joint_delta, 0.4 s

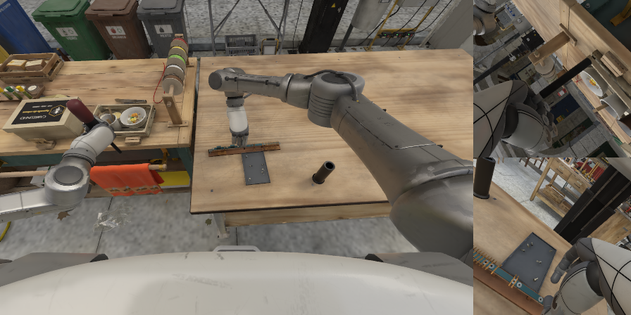R joints 73 14 -79 61 108 -100 -128, 584 -18 67, -1 0 -100, -99 -13 1, 11, tips 17 32 122, 18 70 124, 7 47 80, -11 44 71. L joints 9 86 -58 126 -50 -63 34, 520 455 238, 71 70 -8, -70 71 10, 0, tips 23 -68 113, 22 -45 68, 6 -43 69, -11 -41 63. Torso joints 759. Base. Head 0 58. Camera 124 3 683, 53 0 -85, 0 -100 0

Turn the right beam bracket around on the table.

R498497499494497501496501t500500500i500500500m500500500r500500501 L500502501502503501501500t501497498i500501498m499495497r499497497 B500500500
